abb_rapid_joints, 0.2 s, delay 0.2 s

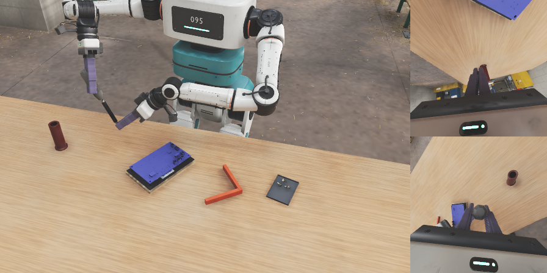R joints 81 66 -63 120 -96 83 -89, 478 -243 252, 40 20 -89, -52 -75 -40, 30. L joints 64 18 -81 98 -120 45 -1, 467 -155 121, 24 -72 -65, 97 22 12, 4. Torso joints 342. Base. Camera 1254 525 893, -71 -31 -64, -41 91 1
T_ROB_R: MoveAbsJ [80.6,65.7,-63.4,120.3,-96.3,83.4,-89.2], vmax, fine, tool0;
T_ROB_R: g_MoveTo 30.5;
T_ROB_L: MoveAbsJ [63.8,18.3,-80.6,98.4,-120.4,44.7,-1.0], vmax, fine, tool0;
T_ROB_L: g_MoveTo 3.6;
Set_torso [341.9];
Set_base [0.0,0.0,0.0];

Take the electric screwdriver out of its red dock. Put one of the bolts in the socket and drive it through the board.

T_ROB_R: MoveAbsJ [82.9,60.7,-64.5,117.1,-96.1,91.0,-76.0], vmax, fine, tool0;
T_ROB_R: g_MoveTo 0.4;
T_ROB_L: MoveAbsJ [64.2,18.0,-80.6,98.1,-119.8,44.9,-1.4], vmax, fine, tool0;
T_ROB_L: g_MoveTo 0.0;
